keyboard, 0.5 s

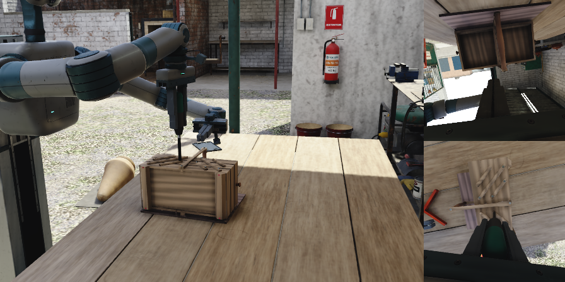R -106 292 1271, 0 100 0, -55 0 -83, 32. L -45 392 1478, -23 7 -97, 97 0 -23, 2. Base. Camera 1329, 0 26 96, 100 2 0

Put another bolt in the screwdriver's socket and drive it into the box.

R> x10 L> a1 f1 x1
